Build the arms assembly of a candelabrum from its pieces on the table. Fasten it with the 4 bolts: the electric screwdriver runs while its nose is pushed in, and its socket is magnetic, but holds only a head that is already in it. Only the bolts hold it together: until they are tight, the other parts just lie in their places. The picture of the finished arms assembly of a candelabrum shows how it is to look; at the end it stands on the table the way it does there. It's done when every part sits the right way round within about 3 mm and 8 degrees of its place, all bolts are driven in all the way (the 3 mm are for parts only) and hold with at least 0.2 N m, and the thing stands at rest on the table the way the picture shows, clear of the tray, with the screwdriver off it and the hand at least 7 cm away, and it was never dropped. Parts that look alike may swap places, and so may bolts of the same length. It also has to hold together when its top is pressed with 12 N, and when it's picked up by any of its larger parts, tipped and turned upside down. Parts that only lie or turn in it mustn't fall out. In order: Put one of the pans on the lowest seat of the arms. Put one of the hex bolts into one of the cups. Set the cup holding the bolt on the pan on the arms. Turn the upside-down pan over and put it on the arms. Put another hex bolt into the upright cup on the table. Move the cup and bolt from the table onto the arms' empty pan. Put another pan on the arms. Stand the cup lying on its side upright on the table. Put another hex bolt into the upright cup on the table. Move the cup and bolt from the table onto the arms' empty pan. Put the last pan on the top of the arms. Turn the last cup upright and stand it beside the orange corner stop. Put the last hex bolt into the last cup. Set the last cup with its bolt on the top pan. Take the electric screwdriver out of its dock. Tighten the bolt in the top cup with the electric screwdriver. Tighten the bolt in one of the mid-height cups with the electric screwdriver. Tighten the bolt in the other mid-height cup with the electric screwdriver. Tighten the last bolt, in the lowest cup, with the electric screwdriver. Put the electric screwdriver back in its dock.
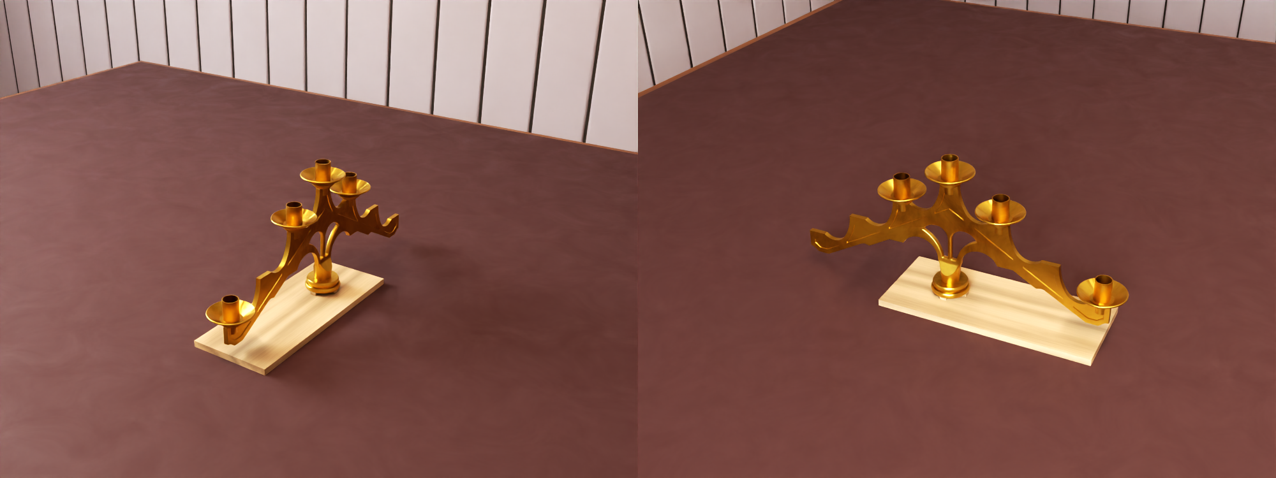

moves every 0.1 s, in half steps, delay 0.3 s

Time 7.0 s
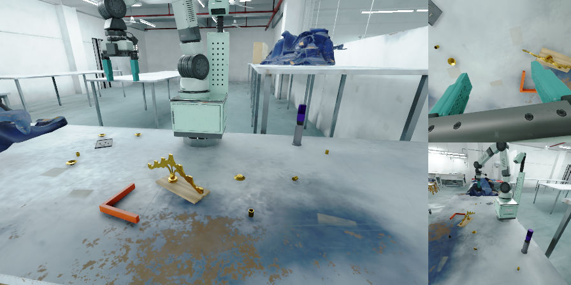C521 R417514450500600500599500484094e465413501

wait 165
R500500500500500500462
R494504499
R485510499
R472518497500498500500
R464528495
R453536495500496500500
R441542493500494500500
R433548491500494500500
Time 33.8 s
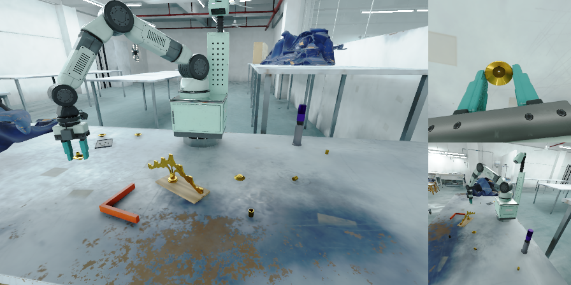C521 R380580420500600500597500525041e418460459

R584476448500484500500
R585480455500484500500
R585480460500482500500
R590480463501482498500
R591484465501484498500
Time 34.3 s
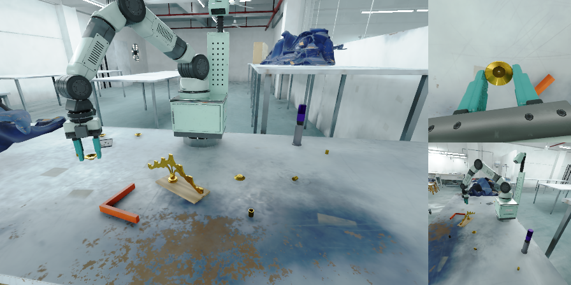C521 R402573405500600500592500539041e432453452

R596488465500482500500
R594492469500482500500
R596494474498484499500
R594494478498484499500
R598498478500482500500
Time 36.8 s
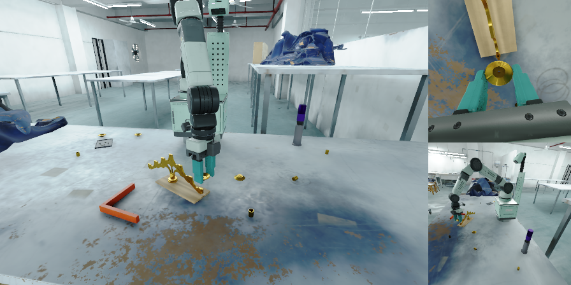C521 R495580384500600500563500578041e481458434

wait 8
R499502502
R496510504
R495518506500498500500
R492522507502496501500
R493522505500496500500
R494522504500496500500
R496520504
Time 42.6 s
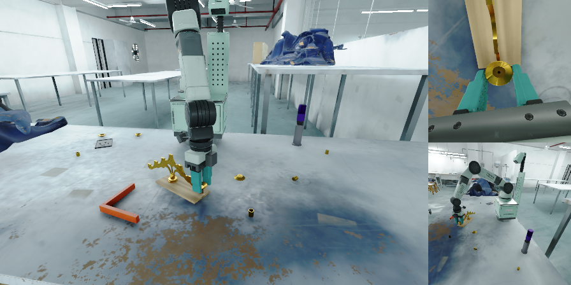C521 R492589386500600500554500584041e479463431

R500500500500504500500
R500500500
hold
hold
hold
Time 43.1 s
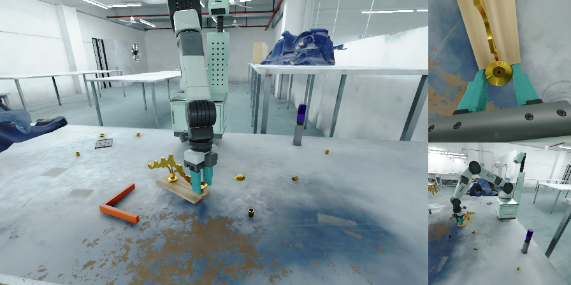C521 R493589385500600500563500578041e480463431

hold
hold
hold
hold
hold
hold
R500500500500500500507
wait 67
R500498500
R500488500
R499476502
R496464504500502500500
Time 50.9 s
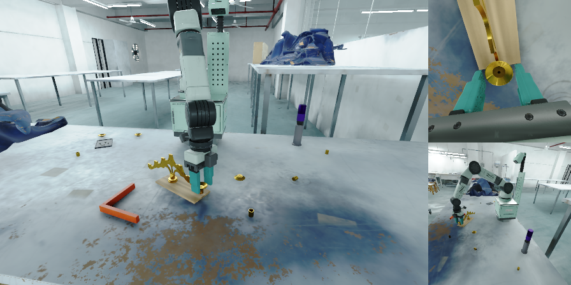C521 R492589385500600500563500578048e480463431

R487456512500506500500
R470456525502510501500
R451458536502514501497
R440458544502518501500
R436456548502522501500
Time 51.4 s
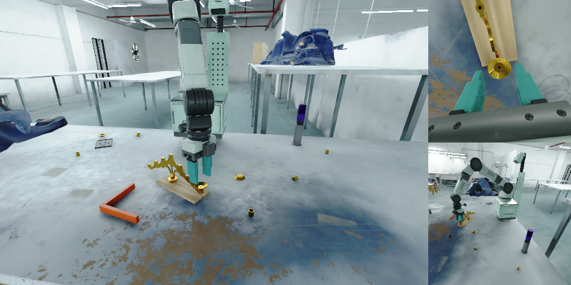C521 R489579388500600500566500575048e478455436

R431456548504524502497
R427456548504526502500
R427456548504528502497
R421456550503530504500
R420458552504532502497
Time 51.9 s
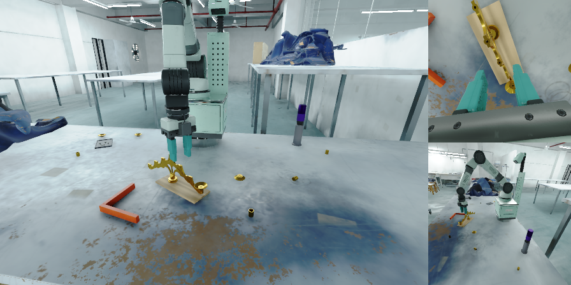C521 R471567401499600502580499560042e469441447

R422462553504534502500
R419464554504536502497
R423470551504534500500
R421480550506534501497
R416490547504536502500
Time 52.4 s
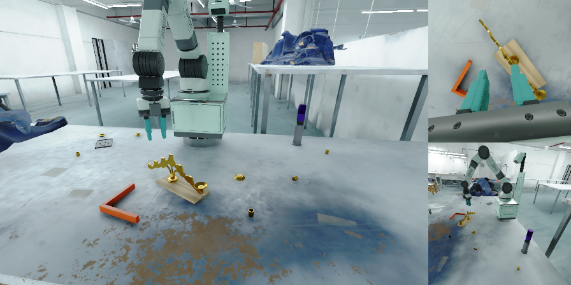C521 R449556415498600505595500532033e461431459

R416496547504536500497
R417498550504536500500
R422500553504536500497
R425500556504536500500
R428500558504536500497
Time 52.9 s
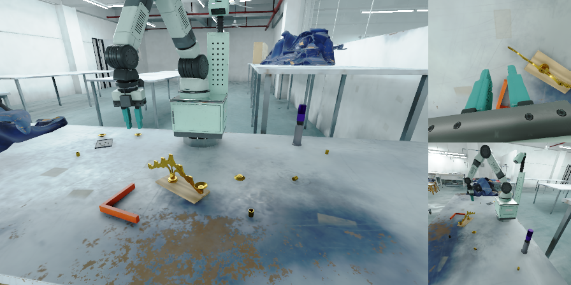C521 R427553429501600509600499499027e452429466

R432498560504536500500
R435500563503536499497
R433504567503536499500
R432502569504536500497
R428502571505536498500
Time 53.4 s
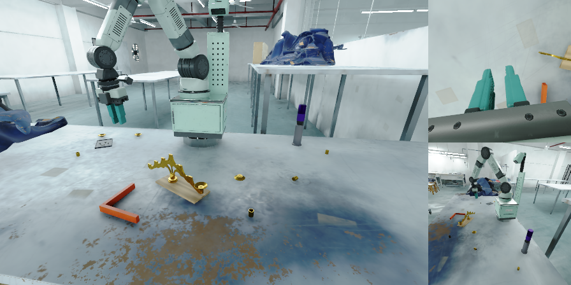C521 R407552445505599511593499464018e443430471

R427506573504534497500
R429512574503534499500
R429514570503534499500
R426516568503532499500
R424518567502530496500
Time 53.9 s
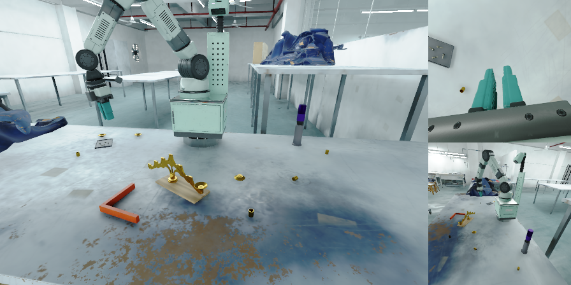C521 R388554465511599512576499435015e431434476

R422518566501530498500
R423520564503528499500
R424522562503526499500
R432524560501522498500
R442524554501518498500
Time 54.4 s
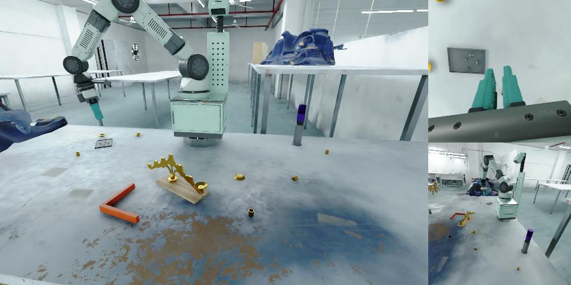C521 R367559483516598510554499416015e415444482

R450522546500516500500
R458518539500512500500
R468518529500508500500
R476518517500506500500
R487516509
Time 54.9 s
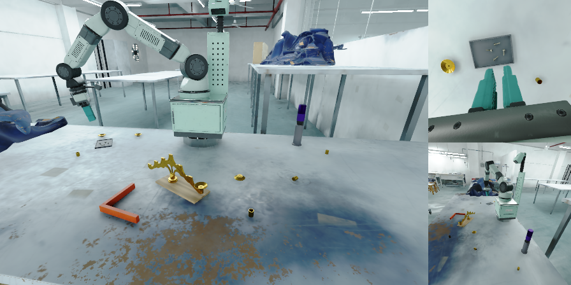C521 R352565497520598507539499408015e403456490

R497514501
R498510499
R500508500
hold
hold
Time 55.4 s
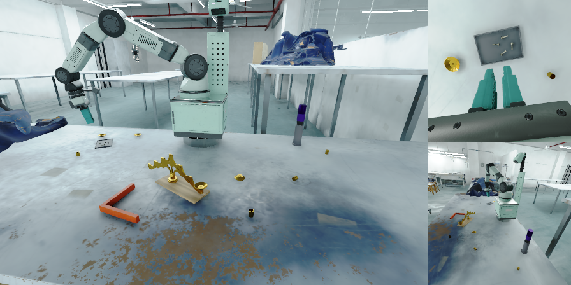C521 R348569499520598507536499407015e400460491

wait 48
R503502499501502503500
R505508498499502506500
R509512496496502509500
R510512494494502513500
R511514492493502519500
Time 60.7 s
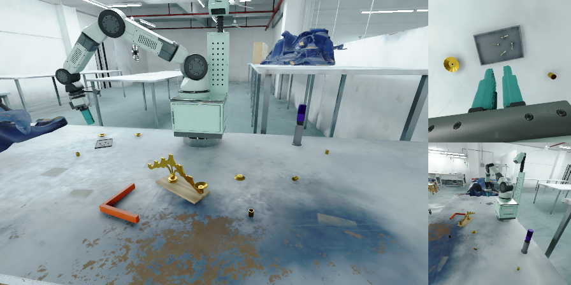C521 R349570499518598507536500407015e400459491

R513518493493502523500
R514518494491504527500
R514518494489504530500
R513518496488504532500
R515518496488504532500
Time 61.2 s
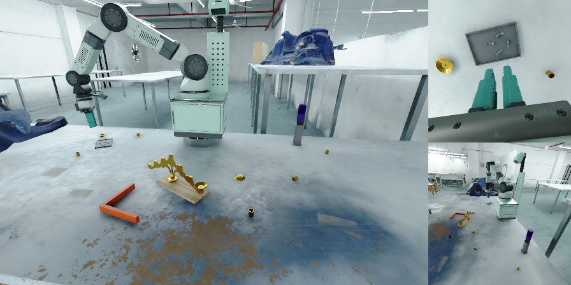C521 R352574498502600500534500406015e404452493

R515518496489504535500
R514518494489504535500
R514520494489506535500
R513518496490506533500
R512516495491504531500
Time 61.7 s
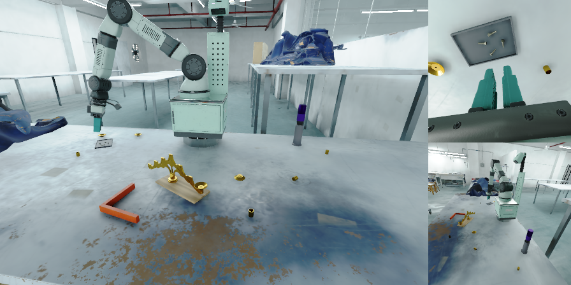C521 R356579496471595491530500405015e403449514

R510516494491502527500
R507518495494502521500
R504518497496502518500
R504518500496502512500e486540524
R503516499497502505500
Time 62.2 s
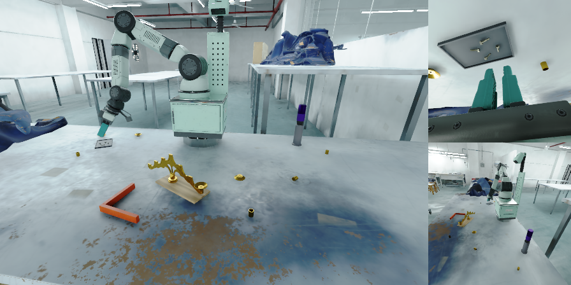C521 R360584495446583485526500404015e398461532

R501514498
R498508499
R500506500
hold
hold
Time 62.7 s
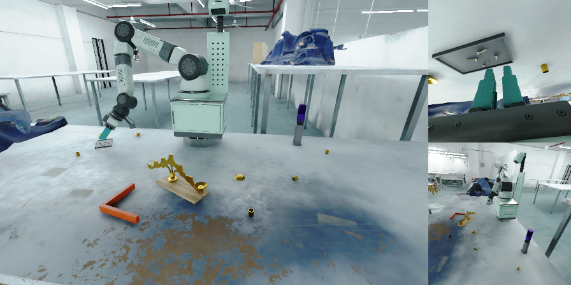C521 R360589494440578484525500403015e396468536

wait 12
R496504500
R494506499
R494508499
R492508498
R492508498
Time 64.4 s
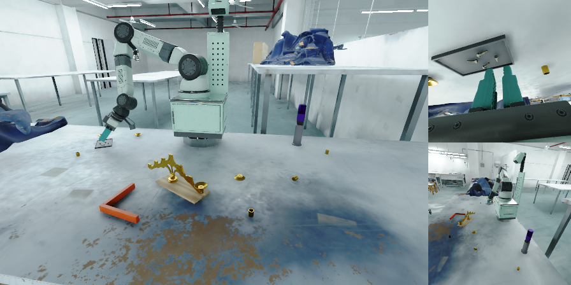C521 R360590494440578484525500403015e395469535

R492508498
R495508497
R495510497
R496510498
R498508499
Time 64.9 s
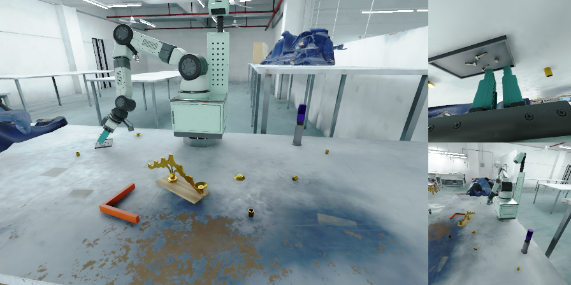C521 R358592494440578484525500403015e394471535

R500506500
R502504501
R502504501
R500504500
hold
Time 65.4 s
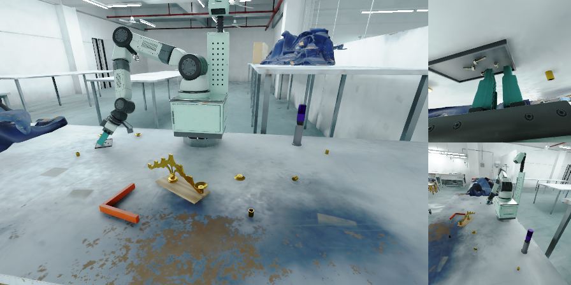C521 R357594494440578484525500403015e393473535

R500502500
hold
R500502500
R500502500
R500502500
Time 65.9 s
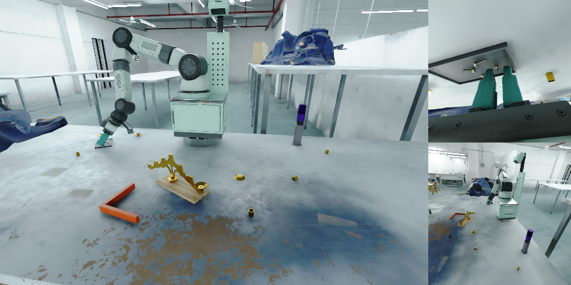C521 R357595494440578484525500403015e393474535

R500502500
R500502500
R500500500
hold
hold
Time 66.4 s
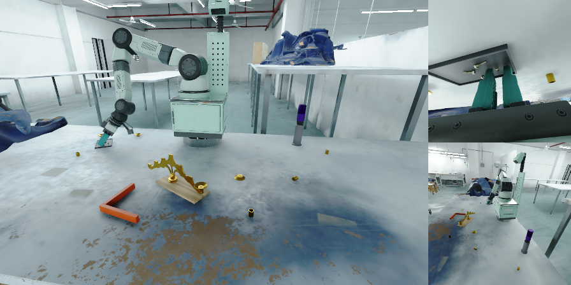C521 R357595494440578484525500403015e393474535

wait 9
R500500500500500500497
hold
hold
R500500500500500500497
hold
R500500500500500500497
hold
hold
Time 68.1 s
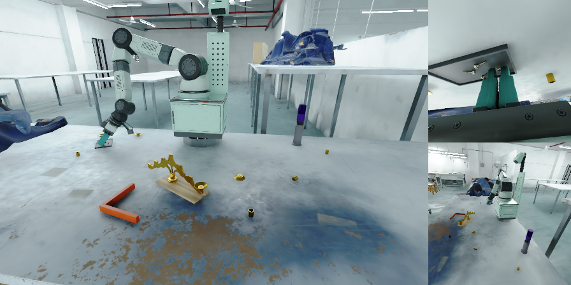C521 R357595494440578484525500403007e393474535

hold
hold
hold
hold
hold
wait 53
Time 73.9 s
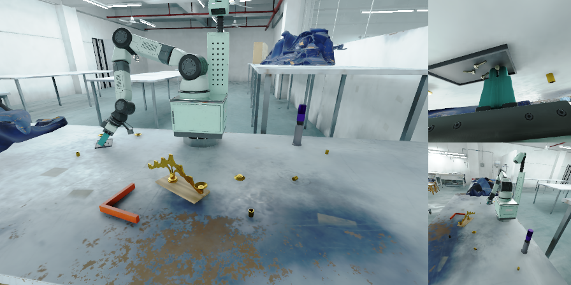C521 R357595494440578484525500403002e393474535

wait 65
R500494500
R501482498501500498500
R506476492501502494500
R514476480504504488500
R522478471505504480500
R526482466505504476500
R530482462507506472500
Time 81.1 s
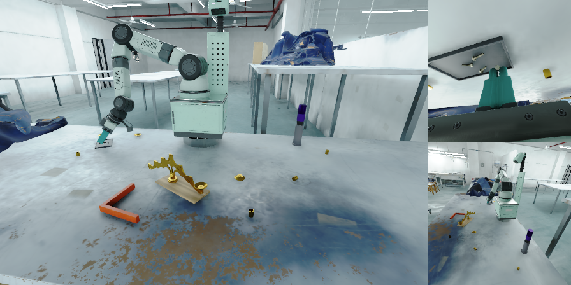C521 R359591491443581486523500403002e395467530

R531482460507506468500
R528482462507506468500
R522486469505506473500
R519490476505504478500
R516492477505504478500
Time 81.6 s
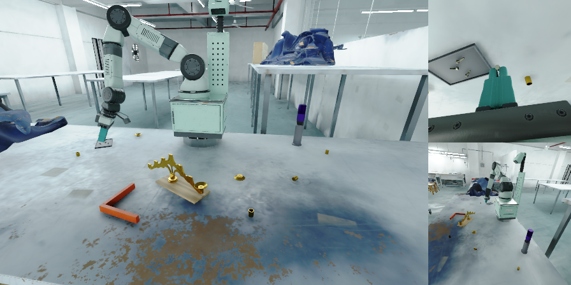C521 R367586481467594494518500402002e401453505

R515490474502504479500e558504357
R516488472502504479500e554516379
R519490471505504478500
R523494471505506471500
R524494470506506465500
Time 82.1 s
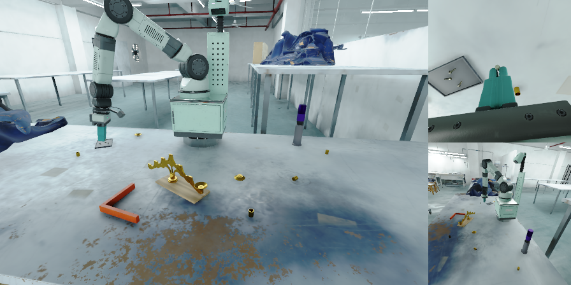C521 R371583474487599497514499401002e415451472

R525492468505506462500
R526492466504508462500
R527492469503508463500
R527492469503508463500
R524494470503508463500
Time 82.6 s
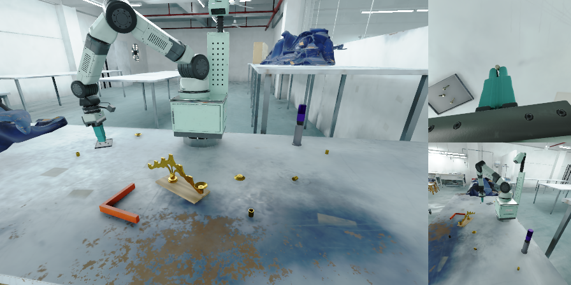C521 R378580465518598501508500400002e419460457

R524494470501506462500
R526494471500506464500
R524496470498508463500
R524496470498508463500
R530496463499508466500
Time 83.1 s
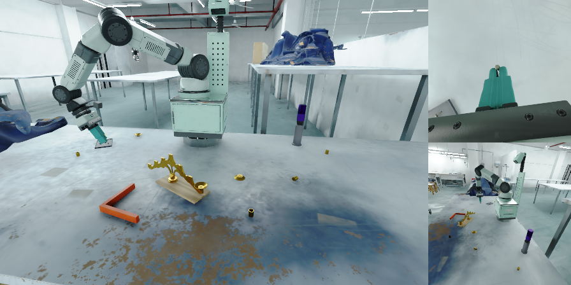C521 R385578457551586501501501400002e414471457

R541494445500512478500
R554492429498516490500
R563494424497518496500
R566498426498518499500
R567502424500518500500
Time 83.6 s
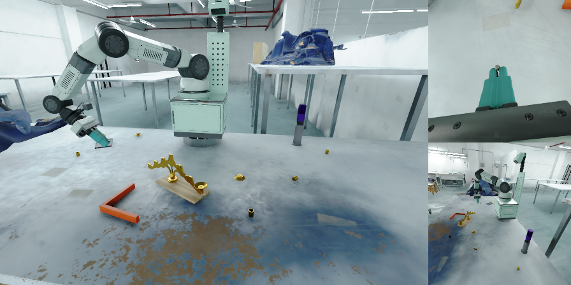C521 R395577443570571494491500400002e412477456

R564506422500518500500
R562510417500518500500
R561512414500516500500e542498465
R558514420500514500500
R556516429500512500500
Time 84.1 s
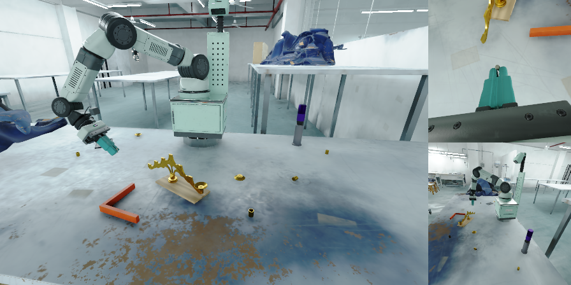C521 R413578422568571482474500403002e422472448

R546516440500510500500
R536516446499508502500
R528516458499506502500
R522516471
R511516483498502499500
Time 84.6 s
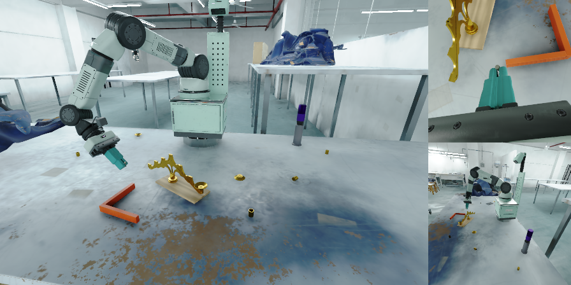C521 R427582403566571475464501407002e430474441

R503518495
R500518500
R499512502
R497506501
hold
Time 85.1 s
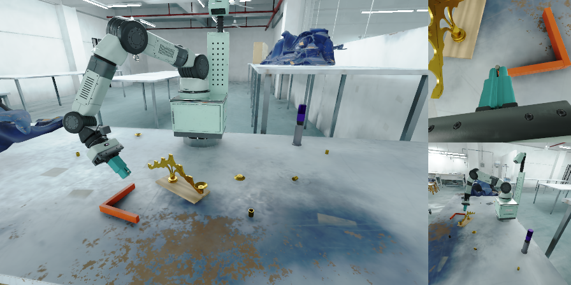C521 R430587399565571474462500407002e431478439

hold
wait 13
R502506501
R504510502502500501500
R504512502
R502510501
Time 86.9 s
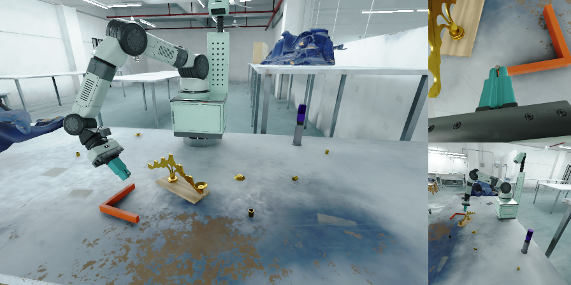C521 R430588399565571473462500407002e431479439

R502510501
R502510501
R500510500
R498510499
R500508500
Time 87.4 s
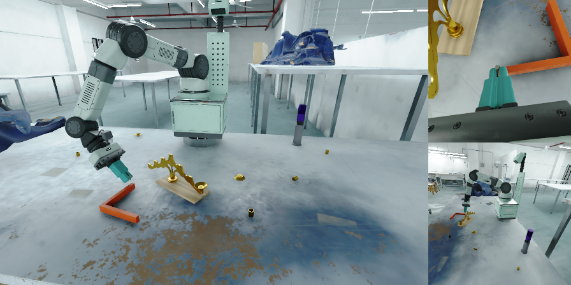C521 R431591399565571474462501407002e430481438

R500506500
R500504500
hold
R500502500
hold
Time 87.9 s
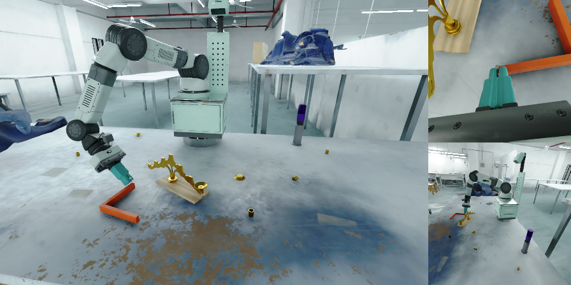C521 R430593399565571474462500407002e430483438

R500502500
R501502498
R501502498
R500502500
hold
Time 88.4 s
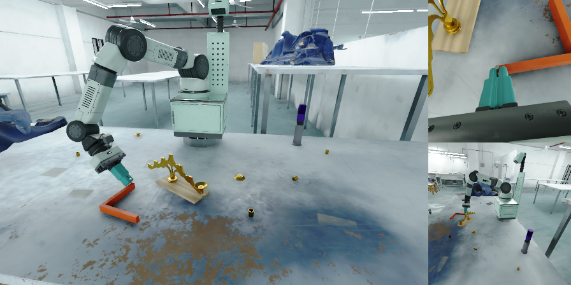C521 R430593399565571474462500407002e430483438

R500502500
R500504500
R500500500
hold
hold
hold
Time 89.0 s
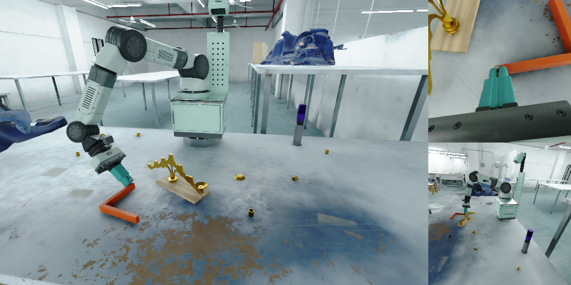C521 R431594399565571474462500407002e430483438

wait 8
R500500500500500500513
hold
hold
hold
hold
hold
hold
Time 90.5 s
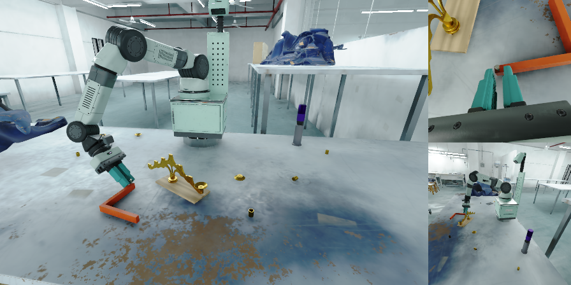C521 R431594399565571474462500407015e430483438

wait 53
R500498500501500503500
R500498500503500508500
R500498500505500512500
R499496502506500514500
R500496500506500519500
R498496499509500522500
R499494502512500526500
R499494502512500526500
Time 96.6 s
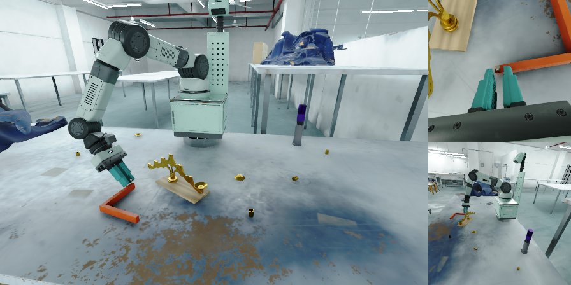C521 R430593399557578477462500407015e436478436

R498494499512500529500
R499494502512500529500
R500494500511500528500
R500496500511500528500
R500494500512500526500
